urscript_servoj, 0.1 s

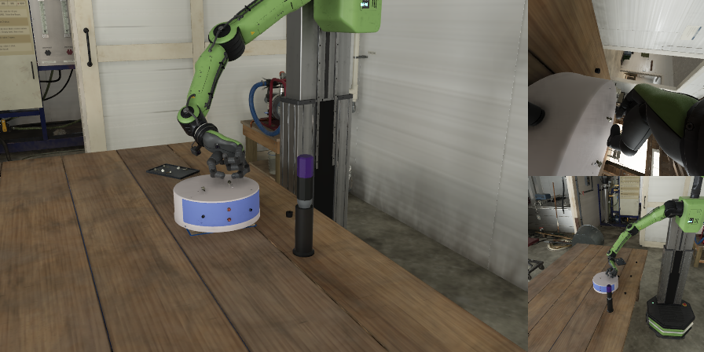R joints -28 56 47 50 -17, 308 -635 112, 70 -49 -51, 58 82 1, 6, tips 17 32 106, 18 62 108, 6 44 74, -10 41 66. Torso joints 816. Base. Camera 1361 -1242 508, -79 54 -31, 56 83 -1
servoj([-0.4840, 0.9756, 0.8252, 0.8670, -0.2912])
rq_move(239)
set_thumb([0.017, 0.032, 0.106])
set_index([0.018, 0.062, 0.108])
set_middle([0.006, 0.044, 0.074])
set_ring([-0.010, 0.041, 0.066])
set_torso([0.816])
set_base([0.000, 0.000, 0.0000])

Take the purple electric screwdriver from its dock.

servoj([-0.5441, 1.0438, 0.9075, 0.7786, -0.1434])
set_ring([-0.010, 0.041, 0.065])
set_base([0.000, 0.000, 0.0003])
